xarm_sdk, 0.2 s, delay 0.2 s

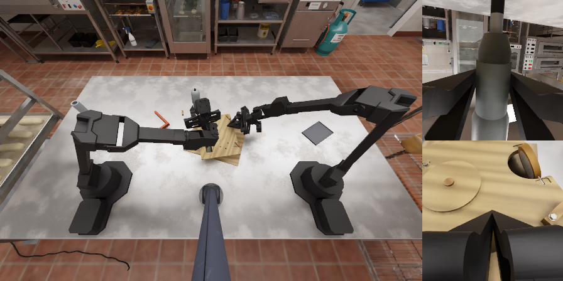R 345 -97 808, 8 74 -67, 99 -11 0, 0. L 356 65 942, 93 34 -15, -34 94 0, 29. Head 0 60. Camera -93 0 1412, 50 0 -87, 0 -100 0
right.set_servo_cartesian([345.2, -97.1, 808.4, -179.8, -47.9, 83.2])
right.set_gripper_position(0)
left.set_servo_cartesian([355.7, 65.1, 942.5, 178.6, 81.2, -161.4])
left.set_gripper_position(376)
head.move(0.0, 59.9)

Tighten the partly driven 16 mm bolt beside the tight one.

right.set_servo_cartesian([345.4, -96.8, 808.4, -179.6, -48.0, 83.1])
left.set_servo_cartesian([355.7, 65.1, 942.4, 179.1, 81.1, -160.9])
left.set_gripper_position(247)
